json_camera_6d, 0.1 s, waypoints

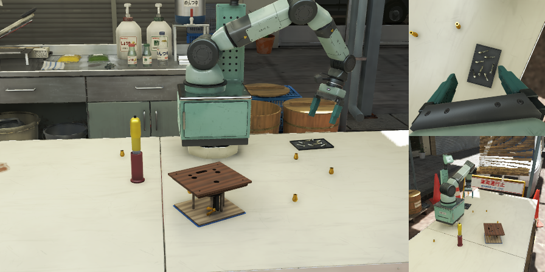R 457 -74 1987, -32 94 12, -60 -31 74, 94. Camera 707, 1 -94 -33
{"arm": {"position": [0.457, -0.074, 1.987], "rotation": [-0.732, -0.165, -0.661, -0.599, -0.305, 0.740], "gripper": 0.094}}

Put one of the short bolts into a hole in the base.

{"arm": {"position": [0.464, -0.075, 1.998], "rotation": [-0.759, -0.145, -0.635, -0.587, -0.272, 0.763], "gripper": 0.094}}
